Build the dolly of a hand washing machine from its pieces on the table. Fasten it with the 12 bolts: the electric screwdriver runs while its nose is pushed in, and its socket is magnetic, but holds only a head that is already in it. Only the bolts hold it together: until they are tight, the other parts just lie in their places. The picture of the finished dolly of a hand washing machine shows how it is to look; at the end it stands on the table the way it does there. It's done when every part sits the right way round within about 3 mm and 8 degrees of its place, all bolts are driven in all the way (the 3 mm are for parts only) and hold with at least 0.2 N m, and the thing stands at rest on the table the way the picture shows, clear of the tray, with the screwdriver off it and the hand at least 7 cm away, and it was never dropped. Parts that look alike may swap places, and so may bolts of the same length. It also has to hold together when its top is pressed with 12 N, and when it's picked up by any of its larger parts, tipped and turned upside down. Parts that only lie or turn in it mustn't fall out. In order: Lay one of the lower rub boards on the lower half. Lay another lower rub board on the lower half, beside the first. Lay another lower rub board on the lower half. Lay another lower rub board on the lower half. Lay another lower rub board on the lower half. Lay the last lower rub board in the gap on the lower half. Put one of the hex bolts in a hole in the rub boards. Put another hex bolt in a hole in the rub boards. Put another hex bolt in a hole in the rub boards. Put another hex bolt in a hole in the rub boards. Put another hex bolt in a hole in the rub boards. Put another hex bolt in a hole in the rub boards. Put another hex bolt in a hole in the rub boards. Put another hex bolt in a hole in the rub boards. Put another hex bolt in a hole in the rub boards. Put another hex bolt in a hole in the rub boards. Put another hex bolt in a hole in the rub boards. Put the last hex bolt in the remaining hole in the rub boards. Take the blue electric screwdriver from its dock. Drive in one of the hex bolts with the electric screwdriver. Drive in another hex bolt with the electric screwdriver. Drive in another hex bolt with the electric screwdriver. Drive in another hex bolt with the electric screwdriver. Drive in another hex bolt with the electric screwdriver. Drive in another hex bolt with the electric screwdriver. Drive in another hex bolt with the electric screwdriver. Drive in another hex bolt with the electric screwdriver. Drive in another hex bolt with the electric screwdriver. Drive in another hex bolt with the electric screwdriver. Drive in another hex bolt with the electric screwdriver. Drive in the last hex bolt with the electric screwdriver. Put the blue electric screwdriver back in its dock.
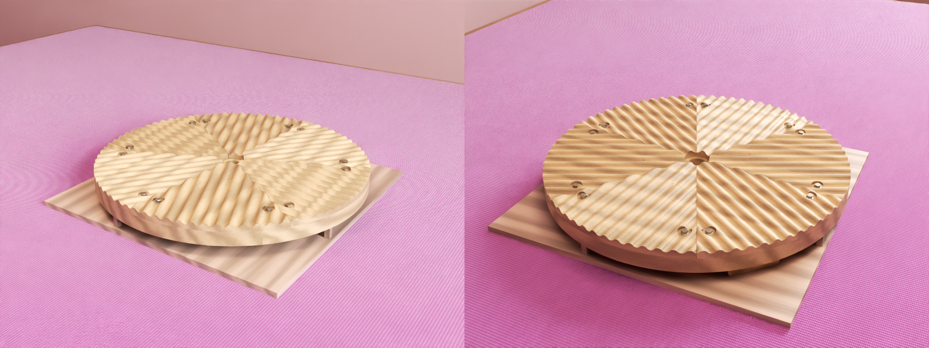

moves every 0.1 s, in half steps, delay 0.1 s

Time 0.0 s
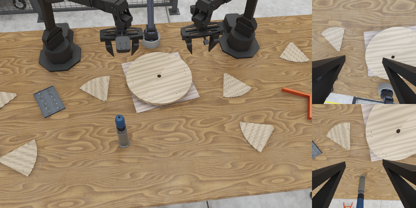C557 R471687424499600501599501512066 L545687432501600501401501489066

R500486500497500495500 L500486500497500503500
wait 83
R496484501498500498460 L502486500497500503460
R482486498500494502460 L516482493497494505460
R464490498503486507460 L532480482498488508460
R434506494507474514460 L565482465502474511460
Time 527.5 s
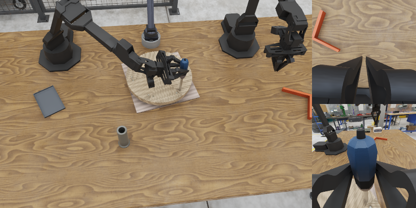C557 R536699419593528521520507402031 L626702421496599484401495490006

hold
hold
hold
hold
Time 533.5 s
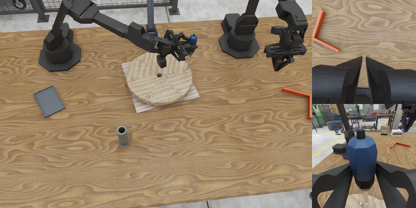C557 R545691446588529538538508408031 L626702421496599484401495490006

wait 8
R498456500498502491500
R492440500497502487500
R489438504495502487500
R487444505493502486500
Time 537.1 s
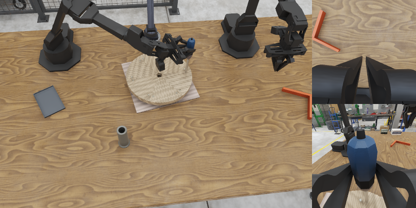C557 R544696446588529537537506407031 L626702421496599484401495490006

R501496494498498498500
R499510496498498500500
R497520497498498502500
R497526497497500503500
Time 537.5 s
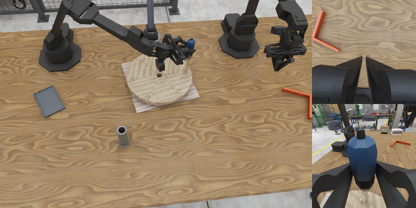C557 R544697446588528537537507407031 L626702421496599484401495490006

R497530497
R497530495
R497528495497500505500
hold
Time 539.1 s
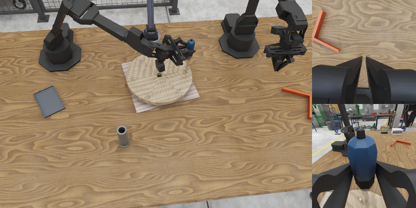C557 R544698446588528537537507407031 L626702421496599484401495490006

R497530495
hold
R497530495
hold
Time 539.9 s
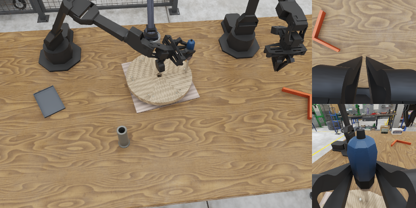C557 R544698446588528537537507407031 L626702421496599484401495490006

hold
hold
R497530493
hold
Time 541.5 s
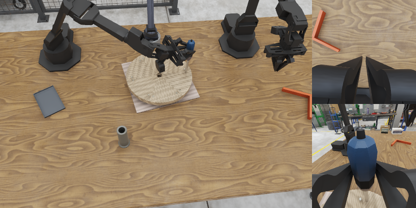C557 R544699446588529538537507407031 L626702421496599484401495490006

hold
hold
hold
hold
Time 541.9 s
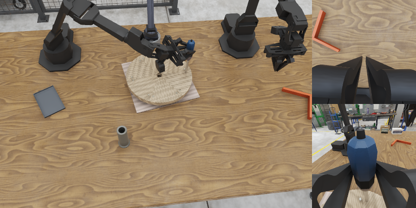C557 R544699446588528537537507407031 L626702421496599484401495490006

R497526495
R497514495496500501500
R497496495494500499500
R497476497495500497500
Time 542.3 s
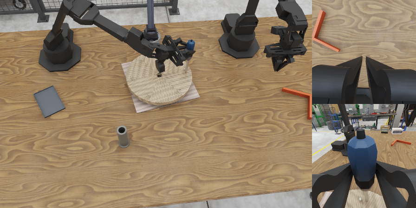C557 R544699446588528537537507407031 L626702421496599484401495490006

R496456499495502493500
R496444499496502491500
R498438498496502489500
R498428500
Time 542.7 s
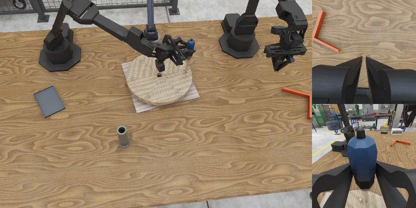C557 R544698446588528537537507407031 L626702421496599484401495490006

R498418500495500487500
R498412502
R494406499
R494398501497500485500
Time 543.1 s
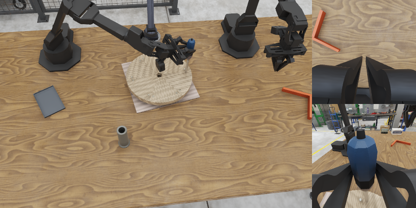C557 R544697446588529537537507407031 L626702421496599484401495490006

R493394503
R493394503
R491400502
hold
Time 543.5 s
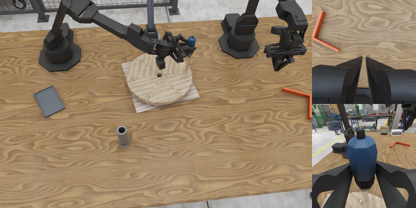C557 R544693446588528537537507407031 L626702421496599484401495490006

hold
R494420501
hold
hold
hold
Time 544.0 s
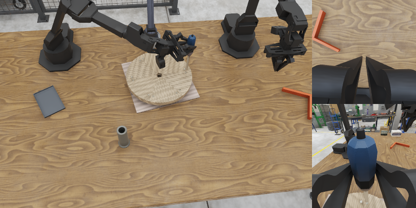C557 R544692446588528538537507407031 L626702421496599484401495490006

R493422503
R495418513497498487500
R495414525497496487500
R494412536495494485500
R496412540495494485500
R495416534
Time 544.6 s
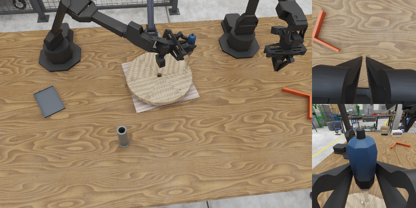C557 R544691447588528538538507408031 L626702421496599484401495490006

hold
hold
hold
hold
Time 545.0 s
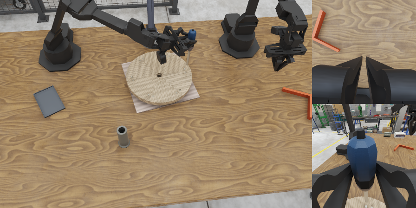C557 R544689451587528540540506409031 L626702421496599484401495490006

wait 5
R491432502
R491436502
R489442502496502489500
R487450503
R487454503494502489500
R487454503494502489500
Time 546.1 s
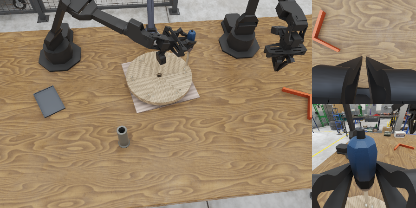C557 R544691451587528540540506409031 L626702421496599484401495490006

R489458504496502491500
R494466501
R496474501497502493500
R498478500499502494500
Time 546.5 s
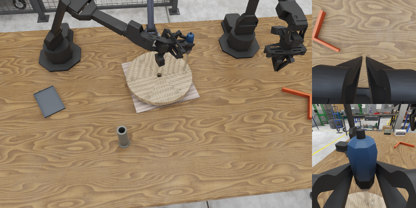C557 R543694451587530540540505408031 L626702421496599484401495490006

R500482500501502496500
R500480500
R502482498
R502486498
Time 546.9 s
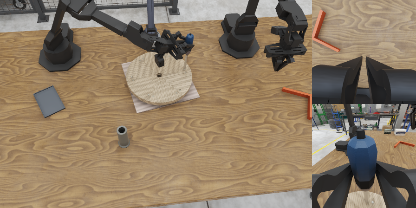C557 R543695451587530539540505408031 L626702421496599484401495490006

R502490500
R502490500
R502488500
R504482499499500496500
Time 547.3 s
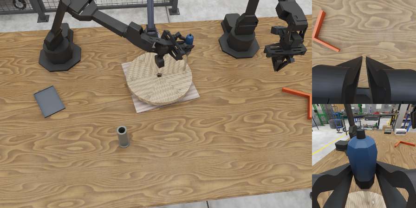C557 R543696452587529539540505408031 L626702421496599484401495490006

R504480499
hold
hold
R504480499
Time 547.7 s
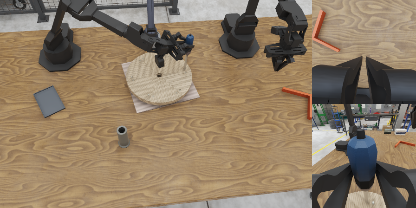C557 R543696452587529539539506408031 L626702421496599484401495490006

R505480497
R503482497
hold
hold
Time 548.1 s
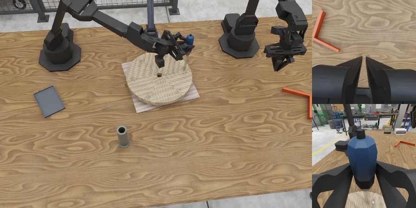C557 R543696451587530539539506408031 L626702421496599484401495490006

hold
hold
hold
hold
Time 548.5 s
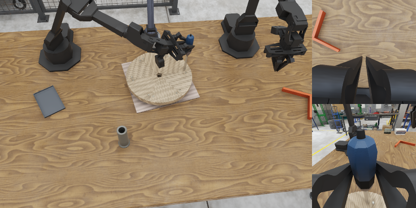C557 R543696451587530539539506408031 L626702421496599484401495490006

hold
R501486496499500496500
R499492496501500496500
R499496494500500498500
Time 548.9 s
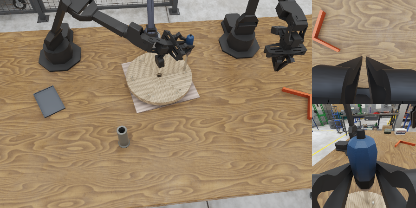C557 R543696451587529539539506408031 L626702421496599484401495490006

R497504493
R497512495
R497520495498500502500
R497526497
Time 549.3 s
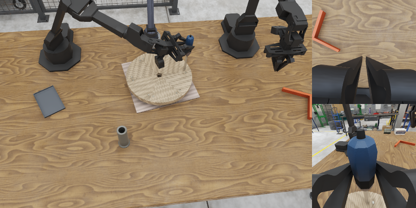C557 R543697451587528539539507408031 L626702421496599484401495490006

R497530497495498505500
R497532495
hold
R497530495
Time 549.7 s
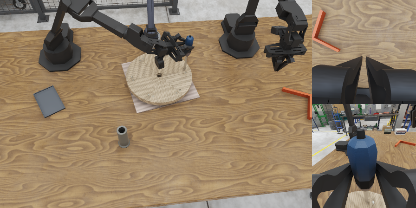C557 R543697451587529540539507408031 L626702421496599484401495490006

R497530495497500505500
hold
R497530495
hold
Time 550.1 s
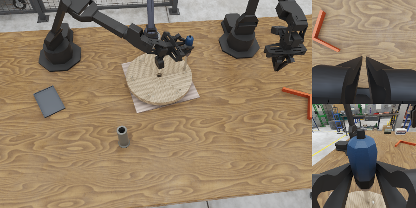C557 R543698451587529540539506408031 L626702421496599484401495490006

R497532495
hold
hold
hold
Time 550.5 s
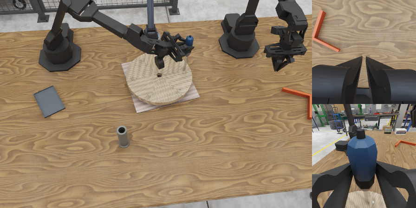C557 R543698451587529540540506408031 L626702421496599484401495490006

hold
R497532493
hold
hold
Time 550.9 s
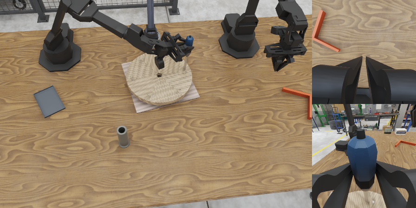C557 R543698451587529540540506408031 L626702421496599484401495490006

R497532493
hold
hold
hold
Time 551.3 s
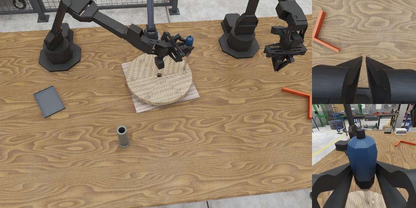C557 R543698451587529540539506408031 L626702421496599484401495490006

hold
hold
hold
hold
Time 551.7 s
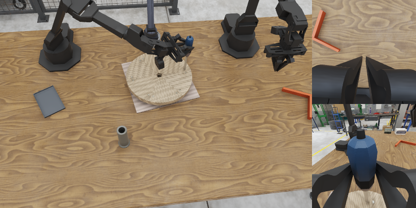C557 R543698451587529540539507408031 L626702421496599484401495490006

R497532495
hold
hold
R497532493
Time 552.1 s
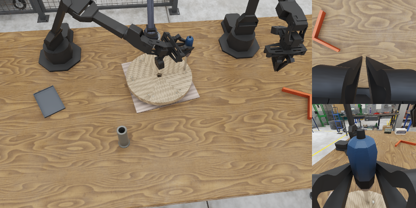C557 R543698451587529540539507408031 L626702421496599484401495490006

hold
hold
hold
hold
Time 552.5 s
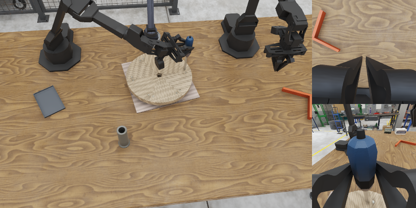C557 R543698451587529540539507408031 L626702421496599484401495490006

hold
hold
R497532493
hold
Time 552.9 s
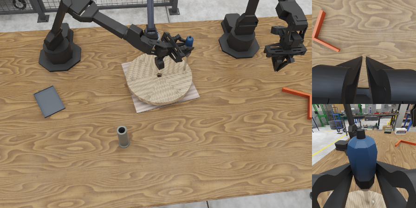C557 R543699451587529540539507408031 L626702421496599484401495490006

hold
R497532495
hold
hold
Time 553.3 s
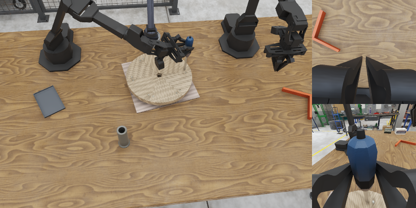C557 R543699451587529540539507408031 L626702421496599484401495490006

hold
hold
hold
hold
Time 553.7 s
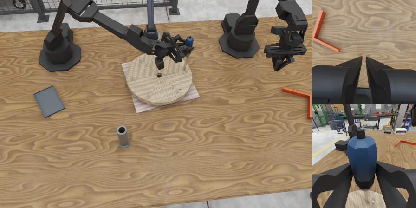C557 R543699451587528540539507408031 L626702421496599484401495490006

R497530495
R497520495495500503500
R497504495494500501500
R495482495495500497500
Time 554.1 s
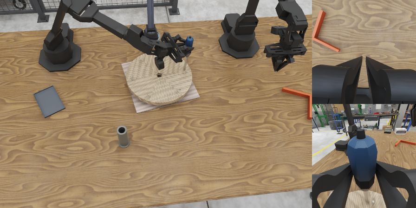C557 R543699451587528540539507408031 L626702421496599484401495490006

R495458497493500492500
R495444497494500491500
R497438497496500489500
R498432500
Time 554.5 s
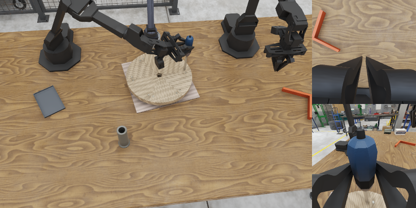C557 R543698451587528539539506408031 L626702421496599484401495490006

R498424500
R498418500499500487500
R497412497
R494408499
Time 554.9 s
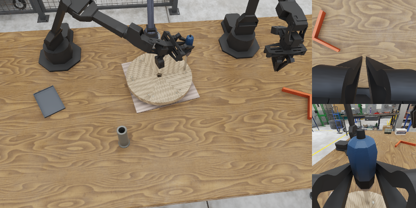C557 R543696451587529540539507408031 L626702421496599484401495490006

R493404503
R493400503
R493400503
hold
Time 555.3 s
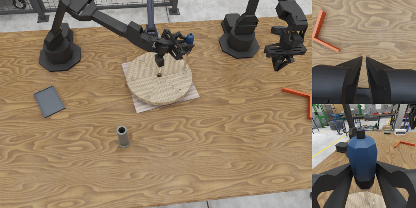C557 R543694451587529540539508408031 L626702421496599484401495490006

hold
hold
R493422503
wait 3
R489424512
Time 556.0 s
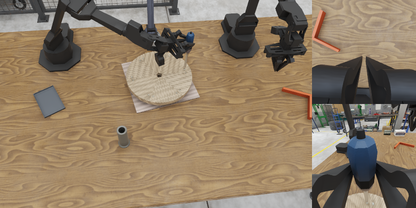C557 R543693451587529540539507408031 L626702421496599484401495490006

R480424524497496487500
R463424547498494489500
R445422574498488489500
R431426594498486489500
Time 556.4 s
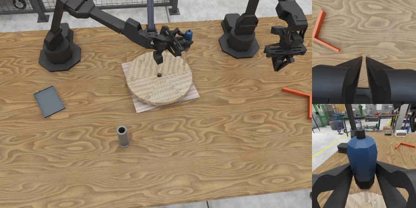C557 R539691455586529542541507409031 L626702421496599484401495490006

R425432605499484487500
R429446595499486487500
R441456573501490488500
R457458546500494490500
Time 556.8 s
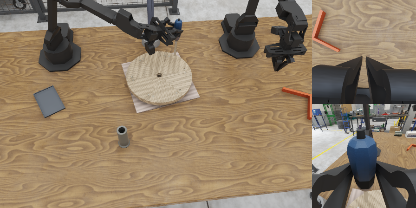C557 R529689470583528548549506413031 L626702421496599484401495490006

R475456521
hold
hold
hold
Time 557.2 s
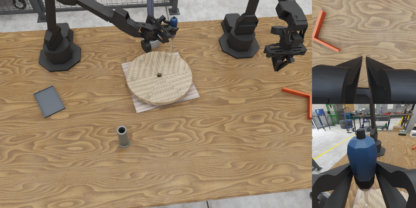C557 R527691472582528549550507413031 L626702421496599484401495490006

hold
hold
hold
R493448505
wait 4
R493452503
R492456500496500489500
R489464502
R489470502496502489500
R490480500496502491500
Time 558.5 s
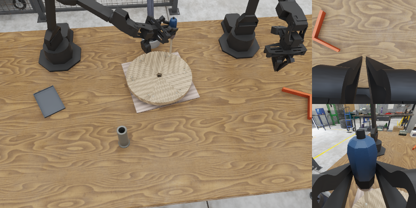C557 R526692472582529550550506414031 L626702421496599484401495490006

R495486497497502493500
R497486497
R499488496501502496500
R501488496
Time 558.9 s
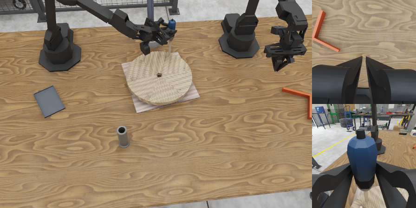C557 R525694472582529549550504414031 L626702421496599484401495490006

R503488497
R502490498
R502492498
R500492498
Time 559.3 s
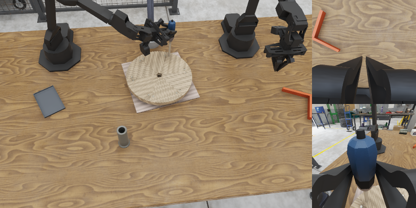C557 R525696472582529549550505413031 L626702421496599484401495490006

R500494498
R500494498498502498500
R500496498
hold
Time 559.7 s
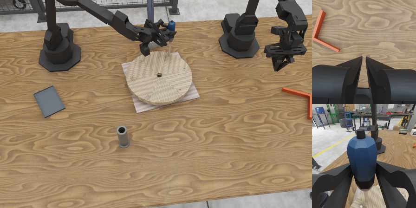C557 R525696472582529549550505413031 L626702421496599484401495490006

R500492498498500498500
hold
hold
hold
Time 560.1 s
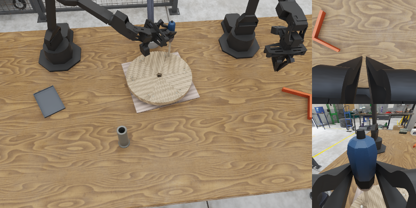C557 R525696472582529549549505413031 L626702421496599484401495490006

hold
hold
hold
R501492496500500498500
R499492496
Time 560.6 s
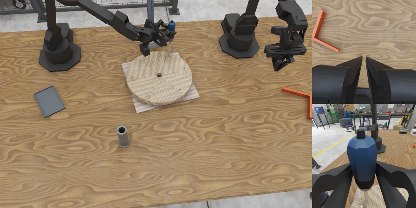C557 R525696472582529549549505413031 L626702421496599484401495490006

R499496494502500498500
R498502491
R498510491
R497518493500500502500
